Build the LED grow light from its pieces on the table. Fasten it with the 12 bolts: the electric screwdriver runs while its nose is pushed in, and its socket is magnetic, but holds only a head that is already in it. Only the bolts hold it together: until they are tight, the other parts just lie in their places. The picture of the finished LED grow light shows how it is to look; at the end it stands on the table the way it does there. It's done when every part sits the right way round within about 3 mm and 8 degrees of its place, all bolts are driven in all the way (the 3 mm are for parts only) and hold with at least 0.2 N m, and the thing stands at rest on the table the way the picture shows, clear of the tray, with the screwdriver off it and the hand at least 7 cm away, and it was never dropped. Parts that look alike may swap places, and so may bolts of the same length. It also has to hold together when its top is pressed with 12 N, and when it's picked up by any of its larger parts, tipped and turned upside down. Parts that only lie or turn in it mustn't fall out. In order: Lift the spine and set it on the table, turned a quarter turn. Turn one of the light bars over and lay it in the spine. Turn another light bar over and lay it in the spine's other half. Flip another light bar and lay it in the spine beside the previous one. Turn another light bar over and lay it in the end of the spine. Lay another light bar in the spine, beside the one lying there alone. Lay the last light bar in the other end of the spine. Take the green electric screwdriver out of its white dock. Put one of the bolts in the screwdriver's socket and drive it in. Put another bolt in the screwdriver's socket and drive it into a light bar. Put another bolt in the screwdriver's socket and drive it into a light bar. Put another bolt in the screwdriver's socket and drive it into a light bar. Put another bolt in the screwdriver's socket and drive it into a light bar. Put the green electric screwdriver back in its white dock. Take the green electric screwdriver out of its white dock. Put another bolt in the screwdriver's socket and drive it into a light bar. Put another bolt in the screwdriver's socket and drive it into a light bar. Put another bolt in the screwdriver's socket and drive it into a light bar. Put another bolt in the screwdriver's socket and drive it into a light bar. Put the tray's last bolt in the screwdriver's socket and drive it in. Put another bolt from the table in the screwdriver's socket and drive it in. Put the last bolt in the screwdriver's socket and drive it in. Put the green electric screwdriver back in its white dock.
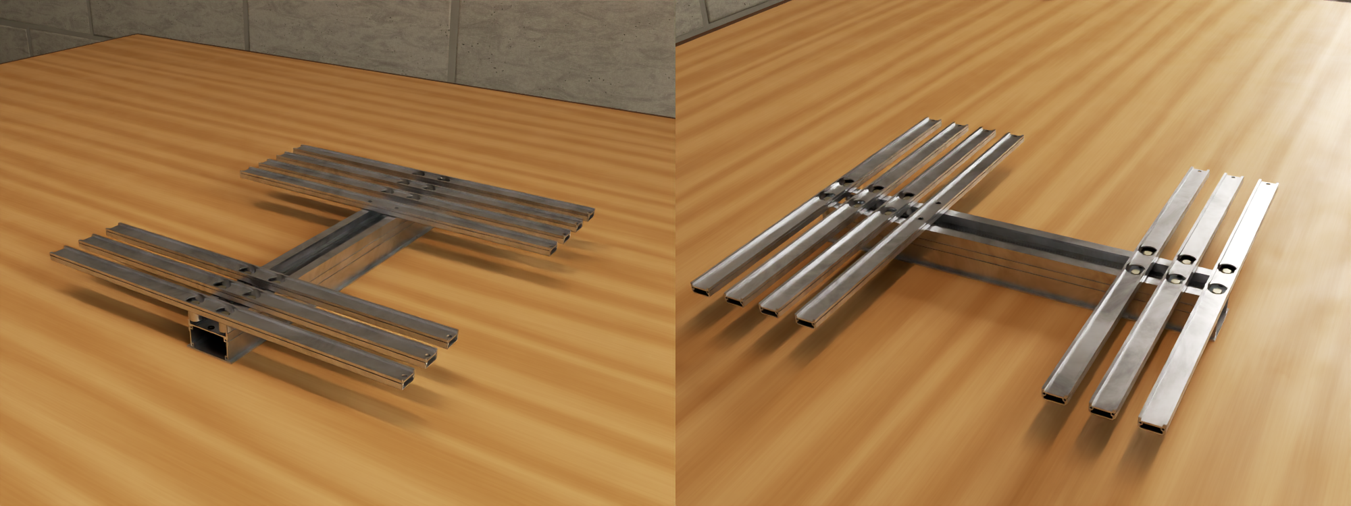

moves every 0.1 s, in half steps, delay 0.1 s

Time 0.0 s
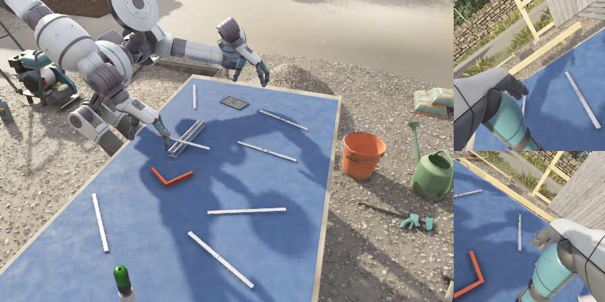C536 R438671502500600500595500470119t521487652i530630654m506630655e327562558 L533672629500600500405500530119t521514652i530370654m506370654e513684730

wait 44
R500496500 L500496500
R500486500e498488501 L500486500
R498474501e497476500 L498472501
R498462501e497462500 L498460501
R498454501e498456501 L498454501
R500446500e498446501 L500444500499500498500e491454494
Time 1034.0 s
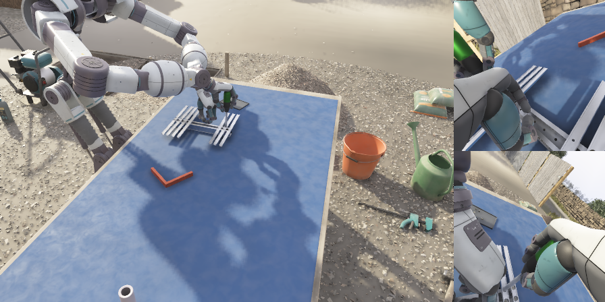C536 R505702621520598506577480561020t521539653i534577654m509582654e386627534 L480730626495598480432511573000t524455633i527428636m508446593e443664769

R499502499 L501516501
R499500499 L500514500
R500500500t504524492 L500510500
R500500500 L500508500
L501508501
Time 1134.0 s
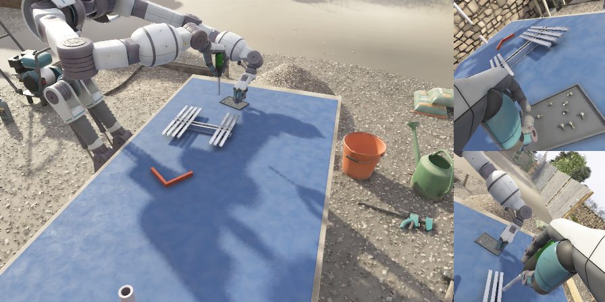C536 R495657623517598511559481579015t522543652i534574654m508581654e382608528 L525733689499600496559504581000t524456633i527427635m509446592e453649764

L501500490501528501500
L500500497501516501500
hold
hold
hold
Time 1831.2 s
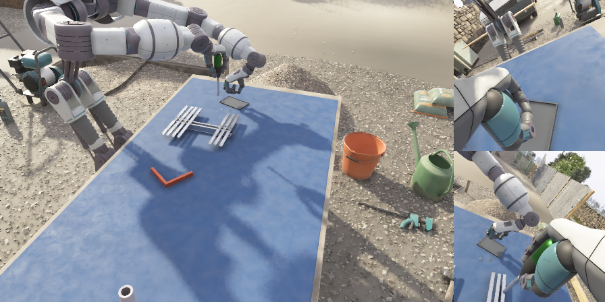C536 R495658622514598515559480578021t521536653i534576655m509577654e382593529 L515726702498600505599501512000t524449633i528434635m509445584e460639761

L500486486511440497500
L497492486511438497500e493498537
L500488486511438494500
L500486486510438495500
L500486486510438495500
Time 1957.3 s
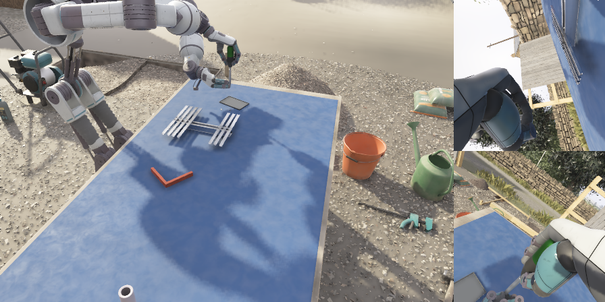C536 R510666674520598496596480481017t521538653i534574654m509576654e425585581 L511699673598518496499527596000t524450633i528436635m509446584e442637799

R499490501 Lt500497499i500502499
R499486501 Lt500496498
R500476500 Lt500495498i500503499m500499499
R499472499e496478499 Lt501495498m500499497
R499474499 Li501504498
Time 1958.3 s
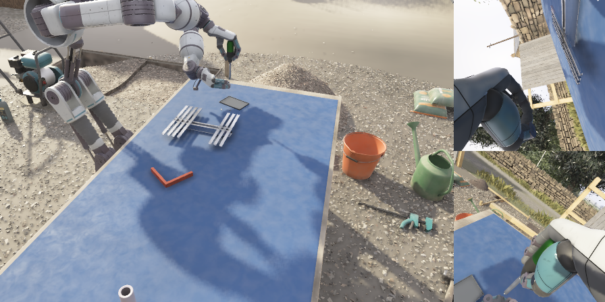C536 R510660674520598495596480481017t521538653i534574654m509576654e424581581 L511699673598518496499527596000t524450633i529436635m509445581e442637800

hold
Lm500500502
hold
hold
hold
hold
hold
hold
hold
hold
hold
L500500500
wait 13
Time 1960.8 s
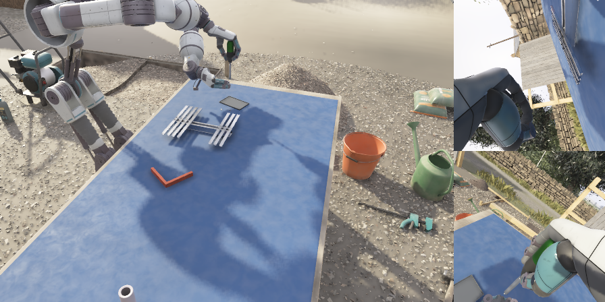C536 R510660674520598495596480481017t521538653i534574654m509576654e424581581 L511699673598518496499527596000t524450633i528436635m509445584e442637800

hold
hold
hold
hold
hold
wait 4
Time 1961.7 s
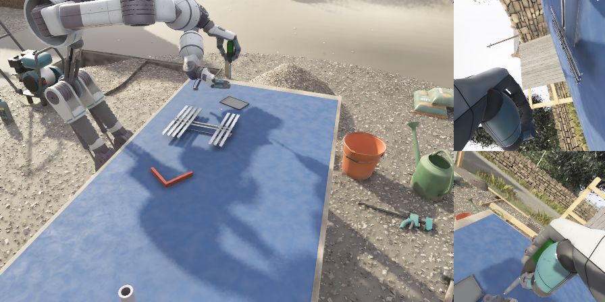C536 R510660674520598495596480481017t521538653i534574654m509576654e424581581 L511699673598518496499527596000t524450633i528436635m509445584e442637800

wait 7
Lt501495497i501503498
R501492496 Lt501491495i501507496m500500501
R501486490 Lt502485492i502512493
R501476476 L500500500502502504500t502485491i502513492m500500499
R499470460e479480470 L501502501502504510500t502488493i502510494
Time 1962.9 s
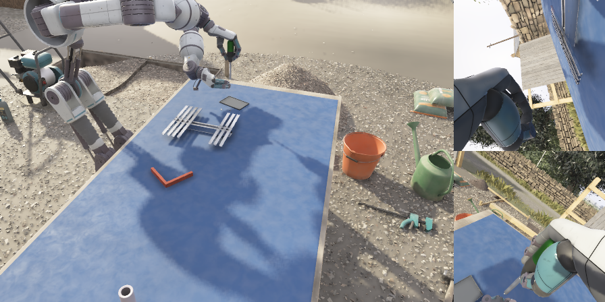C536 R510658672520598495596480481017t521538653i534574654m509576654e423580579 L511700673598519496499527596000t524448633i529436635m509445584e442637800

R494466439 L506504505505508518500t501493496i500505497m500501500
R486470427e461480439 L509506508507512528500t501495497i500504498m500501502
R472490419500496500500 L512512511510516542500t501494497
R461504422500492500500e448498421 L516512509511520549500t502492496i501506497e502430518
R448518432500486500500 L517508508512518555500
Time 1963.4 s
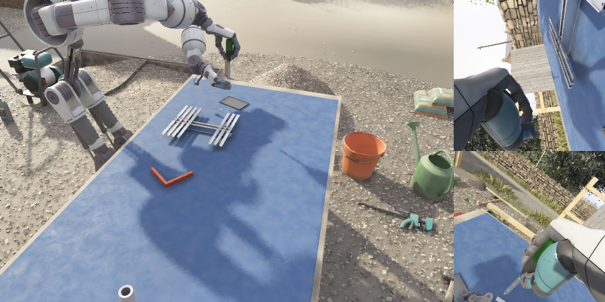C536 R505653655521598496596479484017t521538653i534574654m509576654e413577563 L513703675589545488503521598000t524448633i529436635m509446585e441627804

R436530445500480500500 L514510502512514558500t501493496
R422546457500472503500e442524421 L505514491510502556500t501496497i500503498m500500502e541414462
R420544466501468501500 L502508480509492552500t500502499i499497500m500500505e549412442
R417548471501466501500 L491510469510478551500t501507500i499492501m500500503e556410420
R417546474500466500500 L489502459511468546500t501507500i499492501m500500503e558410403
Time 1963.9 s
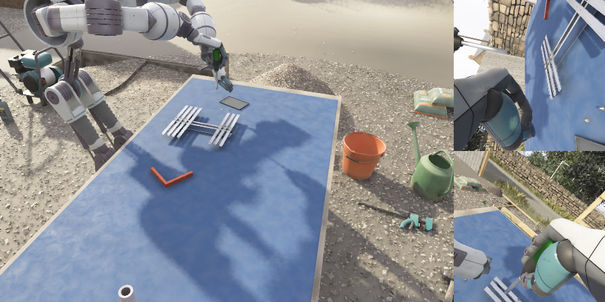C536 R487663644521598501597479507017t521538653i534574654m509576654e397582543 L514707672560580492494514599000t524451633i528433635m509446589e450606795

R413550476500466500500 L480508454514462546500m500500503e555432398
R411552474501464501500 L480510454514458546500e547460407
R411548474501464501500 L480508451514456546500m500500503e538482413
R410550476501464501500 L480512451514456546500e534504417
R413548476500464500500 L480510451514456546500e531508417
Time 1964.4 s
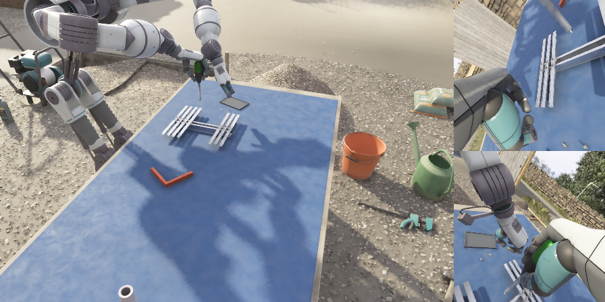C536 R465676638521598507591478536017t522538653i534574654m509576654e380589528 L507710661523596516458495591000t524456633i527428635m509446593e461598773

R413554476500464503500 L476518453514458546500
R424544478500468503500 L479514453511464541500
R439532481501474501500e453498477 L482510452507474537500
R457526487501482501500 L476516455501490528500e511520450
R473518494500488503500 L473516456493508519500
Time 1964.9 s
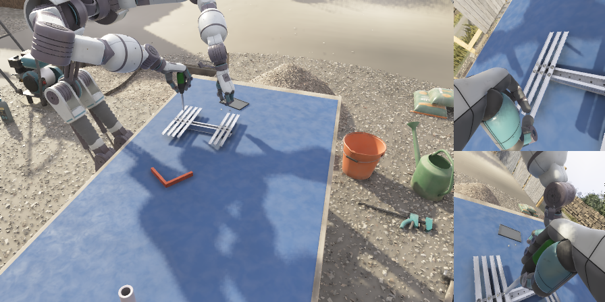C536 R447688633518598512579479557017t522538653i534574654m509576654e366593520 L499716650483595525443470576000t524456633i527428635m509446593e467603755

R489500498500492500500 L476504453485526508500
L462526459479542502500
L463522457473550497500e496548516
L466514454470554494500
L466518457470556494500
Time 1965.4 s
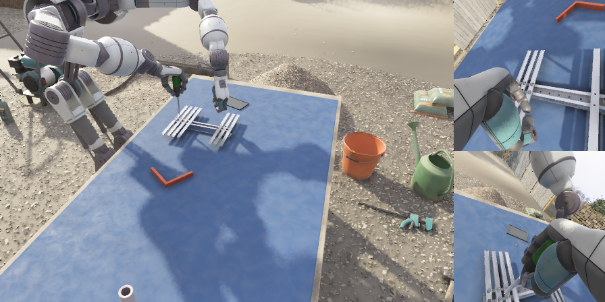C536 R445688633517598512577479560017t522538653i534574654m509576654e364591520 L492717637489599513473484595000t524456633i527428635m509446593e466611755

L468520459470556494500
L470516458470554494500
L472518460470552494500e486590503
L475524465474544495500
L479530472481534496500
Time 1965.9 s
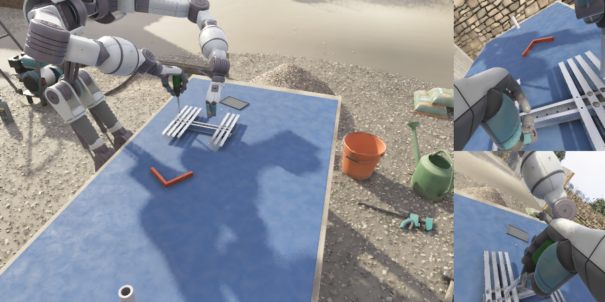C536 R445688633517598512577479560017t522538653i534574654m509576654e364592520 L485721627496600494515506599000t524456633i527428635m509446593e463631756

L485532483489524498500
L491530492493514499500
L497522497
L499516499
hold
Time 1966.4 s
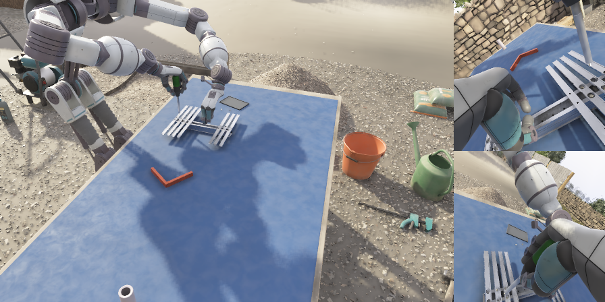C536 R445688633517598512577479560017t522538653i534574654m509576654e364592520 L483728624496599487529514595000t524456633i527428635m509446593e461641754

hold
hold
hold
hold
hold
hold
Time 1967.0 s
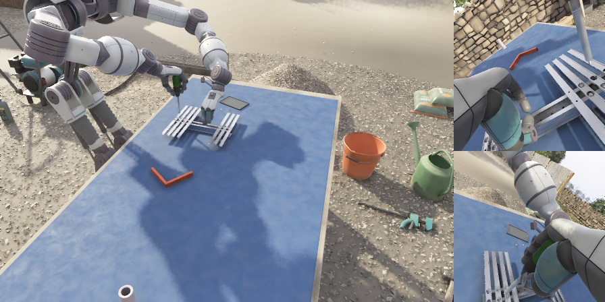C536 R445688633517598512577479560017t522538653i534574654m509576654e364592520 L483729624496599487529514595000t524456633i527428635m509446593e461641754

hold
hold
hold
hold
hold
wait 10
